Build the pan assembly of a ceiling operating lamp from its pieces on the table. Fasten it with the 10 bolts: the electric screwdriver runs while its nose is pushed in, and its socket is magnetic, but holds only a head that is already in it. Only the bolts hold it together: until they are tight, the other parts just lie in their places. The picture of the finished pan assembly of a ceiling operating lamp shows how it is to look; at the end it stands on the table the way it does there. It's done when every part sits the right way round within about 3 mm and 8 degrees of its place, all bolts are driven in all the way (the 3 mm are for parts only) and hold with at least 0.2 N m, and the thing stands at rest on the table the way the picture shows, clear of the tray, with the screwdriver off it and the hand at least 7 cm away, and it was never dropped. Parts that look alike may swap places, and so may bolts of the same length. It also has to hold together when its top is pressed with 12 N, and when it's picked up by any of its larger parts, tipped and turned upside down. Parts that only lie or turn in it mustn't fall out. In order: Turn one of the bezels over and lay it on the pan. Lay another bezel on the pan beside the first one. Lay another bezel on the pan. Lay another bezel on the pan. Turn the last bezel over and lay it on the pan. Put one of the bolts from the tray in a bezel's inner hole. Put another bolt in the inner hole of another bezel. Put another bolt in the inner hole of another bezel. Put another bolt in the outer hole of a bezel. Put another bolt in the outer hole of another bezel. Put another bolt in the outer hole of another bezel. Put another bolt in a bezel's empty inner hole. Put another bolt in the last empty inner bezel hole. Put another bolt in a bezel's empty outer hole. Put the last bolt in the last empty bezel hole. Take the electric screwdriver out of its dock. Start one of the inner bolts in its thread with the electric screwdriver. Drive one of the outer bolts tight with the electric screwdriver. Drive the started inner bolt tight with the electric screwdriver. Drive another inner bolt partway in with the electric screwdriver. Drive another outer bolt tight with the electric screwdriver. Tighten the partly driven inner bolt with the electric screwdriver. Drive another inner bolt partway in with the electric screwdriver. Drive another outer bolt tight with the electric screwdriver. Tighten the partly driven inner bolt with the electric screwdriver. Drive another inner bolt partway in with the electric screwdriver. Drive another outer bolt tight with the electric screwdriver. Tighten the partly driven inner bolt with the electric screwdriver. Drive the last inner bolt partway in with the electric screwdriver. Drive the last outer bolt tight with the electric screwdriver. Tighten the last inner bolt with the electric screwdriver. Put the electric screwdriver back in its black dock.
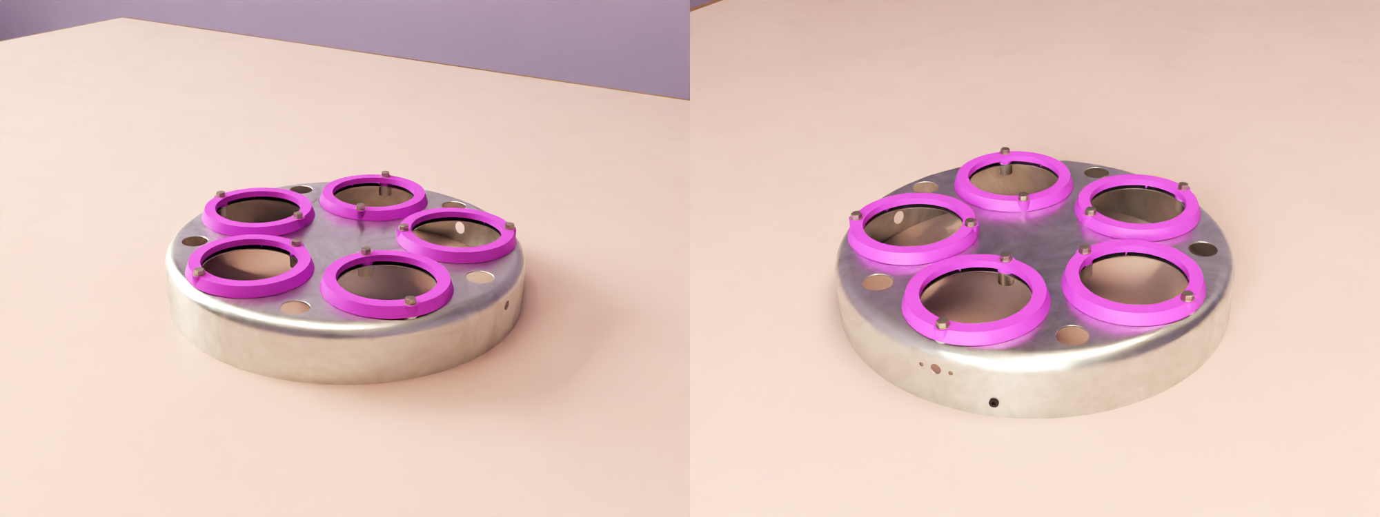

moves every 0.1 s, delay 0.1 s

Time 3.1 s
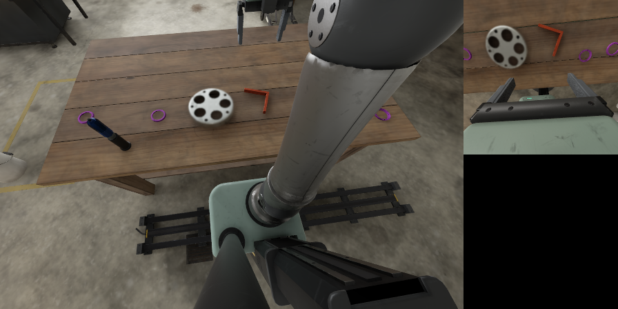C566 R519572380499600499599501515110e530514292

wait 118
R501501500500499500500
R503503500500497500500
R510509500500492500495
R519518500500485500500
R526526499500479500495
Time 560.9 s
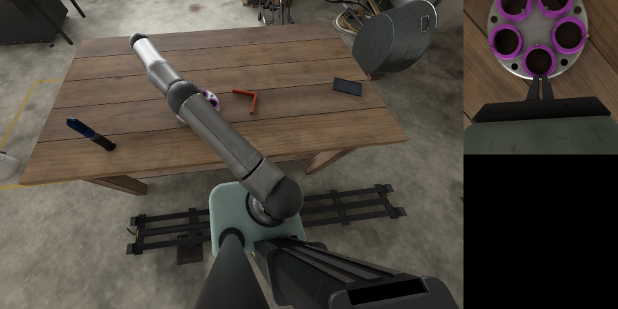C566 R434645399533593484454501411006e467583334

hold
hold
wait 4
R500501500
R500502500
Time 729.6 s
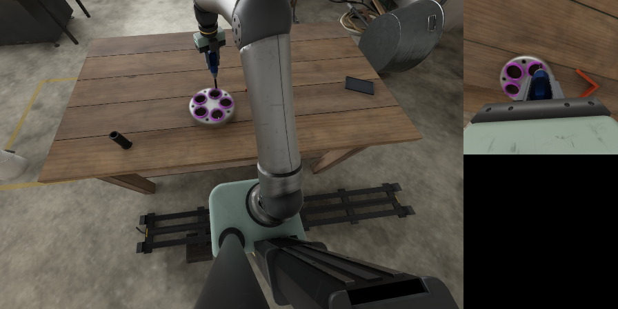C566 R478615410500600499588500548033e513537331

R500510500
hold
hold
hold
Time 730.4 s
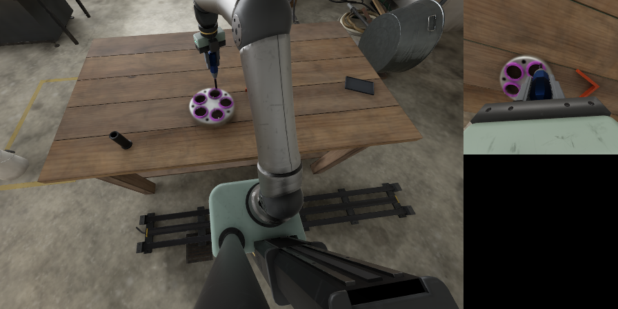C566 R478615410500600499588500548033e513537331

R499510500
hold
hold
hold
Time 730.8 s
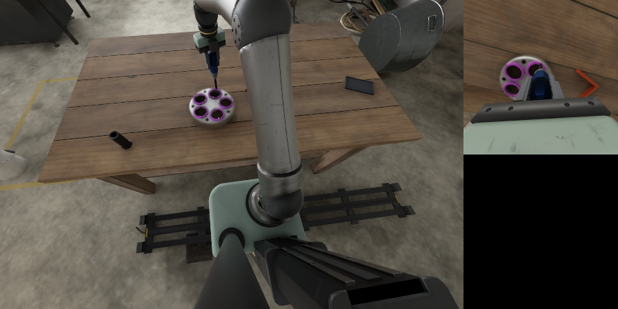C566 R478615410500600499588500548033e513537331

hold
hold
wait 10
R499510500501500500500
R497508498502500498500
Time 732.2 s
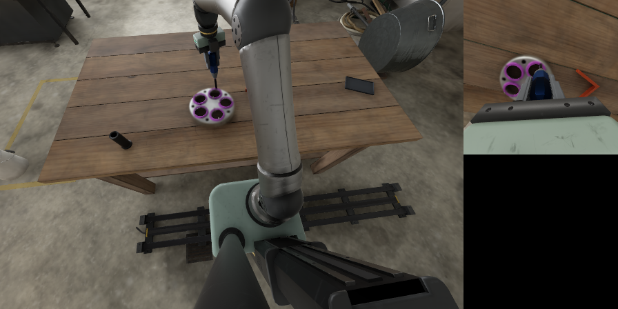C566 R478615410501600499588500548033e513537331

R493507496503500494500
R490505493505500490500
R487505491506500487500
R486505491507500487500
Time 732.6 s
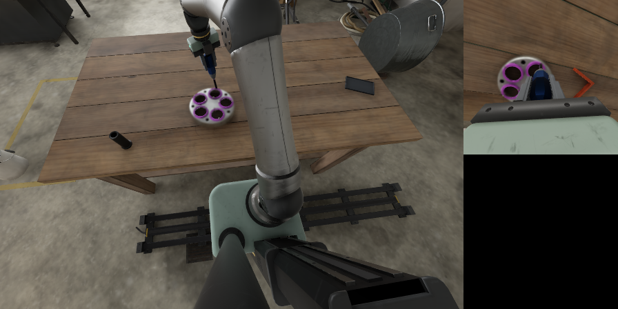C566 R474615408513599506587486548033e508535328

R485508492506500487500
R486509493506500487500
R487510493506500487500
R488510493505500488500
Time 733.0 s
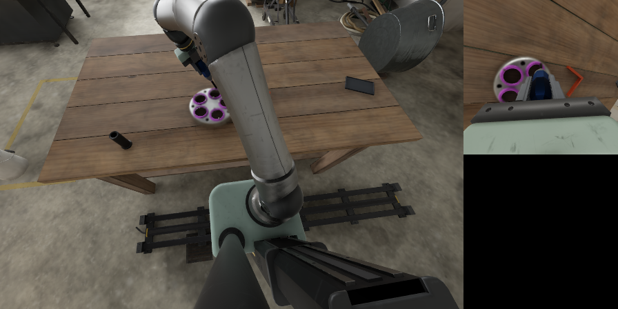C566 R468618404534592517581462544033e497537323

R490508494504500491500
R493506495503500494500
R494501496501500497500
R495495496
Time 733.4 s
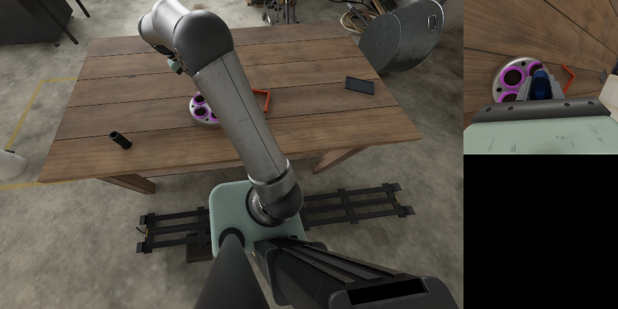C566 R464620402547585524574447541033e489540320

R499489496497501505500
R506485494495500510500
R512485493493500515500
R516486492491500518500
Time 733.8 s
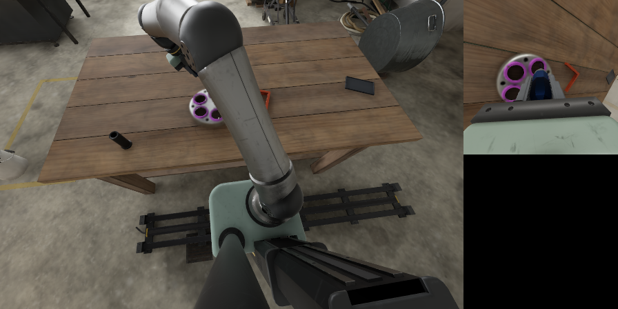C566 R464615399537591518580459544033e492537319

R518488493490500519500
R518491493490500519500
R516494494491500517500
R512498495493500512500
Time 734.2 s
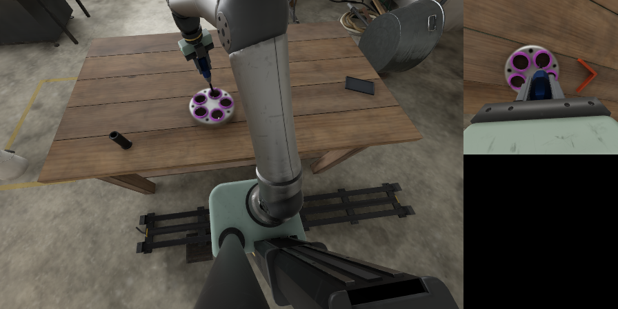C566 R471610396509599504587490548033e507529318

R497500501502500497500
R492500503
hold
hold
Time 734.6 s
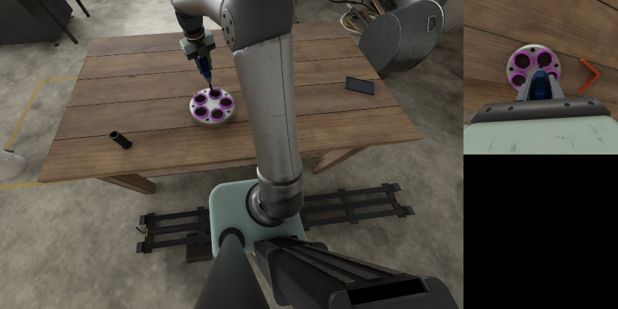C566 R472610396509599504587490548033e510529318

hold
R499498500
R500498500
R501498499499500501500
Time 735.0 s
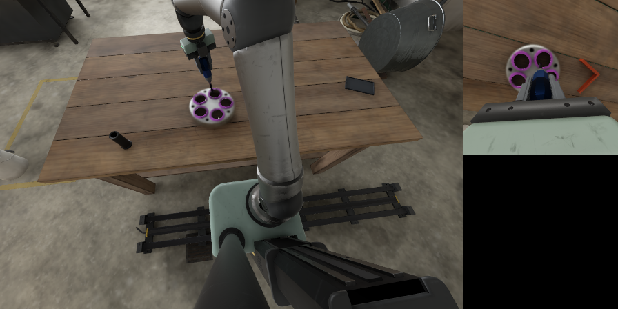C566 R471610396509599505587490548033e509529318

R503497498498500503500
R505496497497500505500
R506496497496500506500
R504497497497500505500
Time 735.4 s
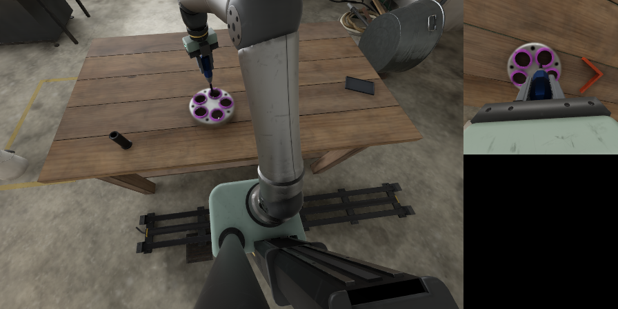C566 R473609395504600501588496548033e511528318

R502500499
hold
hold
hold
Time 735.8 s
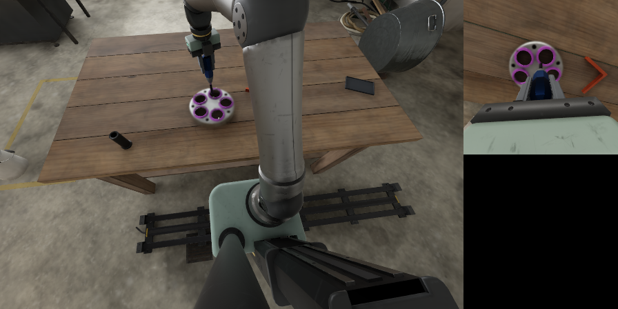C566 R474609395500600499588500548033e513527318

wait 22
R501501498
R502503496
R502504496
R501505496
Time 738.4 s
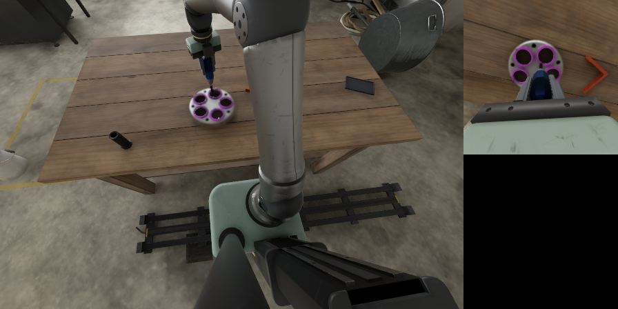C566 R474610394500600499588500548033e513527318

R501505497
R501504499
R500502500
R500502500
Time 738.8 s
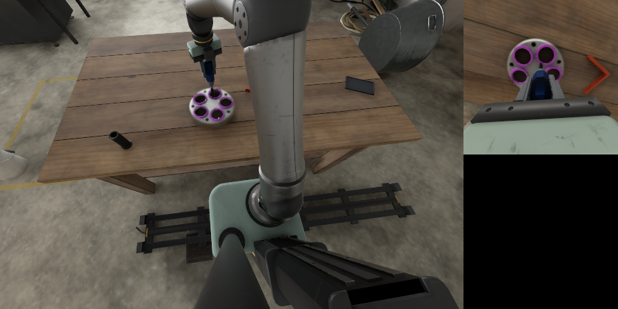C566 R475613393500600499588500548033e514527317

hold
hold
hold
hold
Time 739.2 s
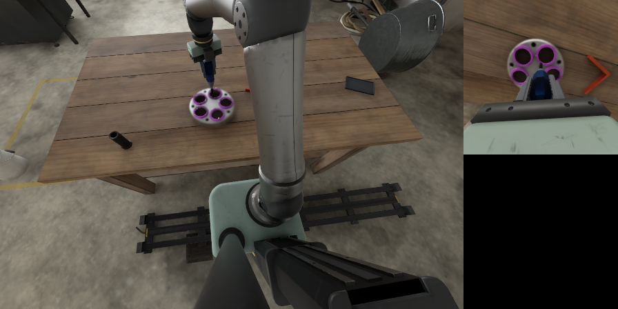C566 R475613393500600499588500548033e513527317

hold
hold
hold
R501501499
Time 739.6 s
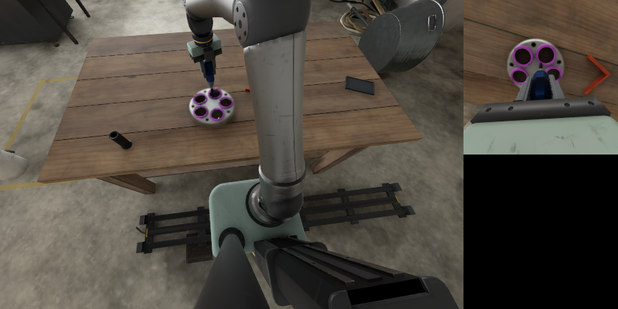C566 R475613393500600499588500548033e513527317

R501500500
R501500500499500500500
R501500501
hold
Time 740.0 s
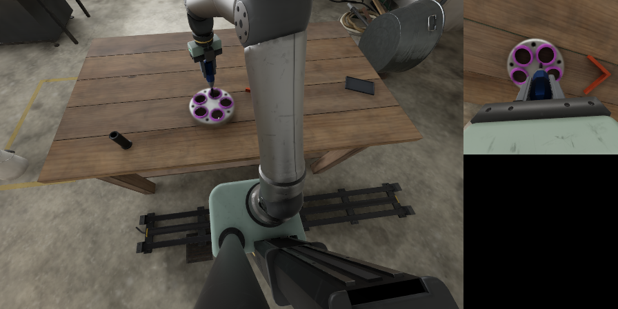C566 R475613393500600499588501548033e514527318

R500500500
hold
hold
hold
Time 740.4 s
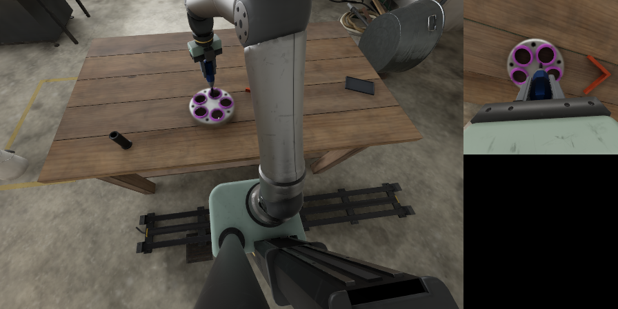C566 R475613393500600499588501548033e514527318

hold
R500503500
R500506500
R500508500
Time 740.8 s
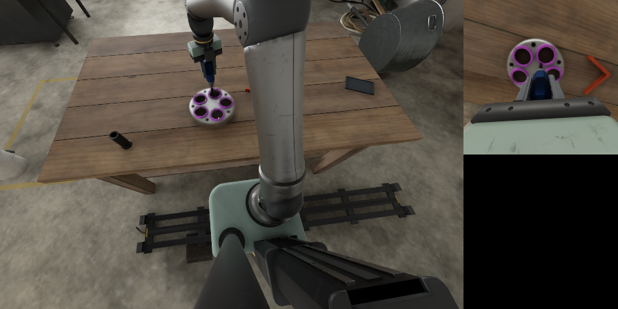C566 R475613393500600499588500548033e514527318

R500508500
R500508500
hold
R501507500
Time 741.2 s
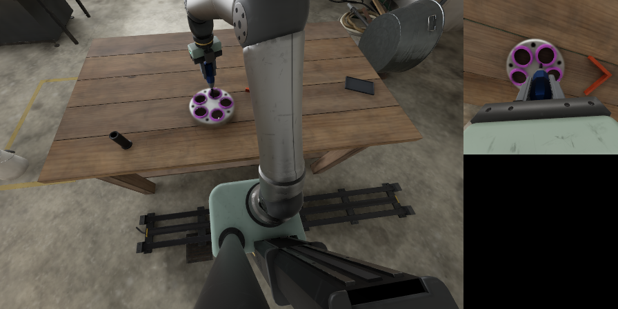C566 R475614394500600499588500548033e513528318

R500508499
hold
R500509500
hold
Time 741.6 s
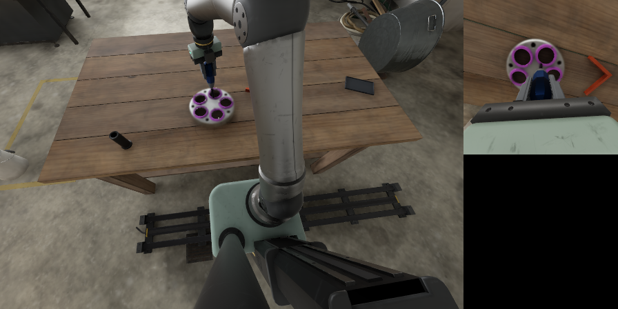C566 R475614394500600499588500548033e513527318

hold
hold
hold
hold
